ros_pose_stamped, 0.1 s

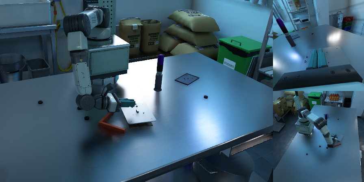R 463 -57 85, 15 97 -19, 99 -15 0, 6. Camera 1450 -645 749, -75 47 -46, 50 86 6
pose: {position: {x: 0.4627, y: -0.0568, z: 0.0850}, orientation: {x: -0.586, y: -0.501, z: -0.483, w: 0.416}}
gripper: {position: 0.0061}

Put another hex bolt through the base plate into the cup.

pose: {position: {x: 0.4610, y: -0.0648, z: 0.0769}, orientation: {x: -0.582, y: -0.499, z: -0.489, w: 0.416}}
gripper: {position: 0.0001}
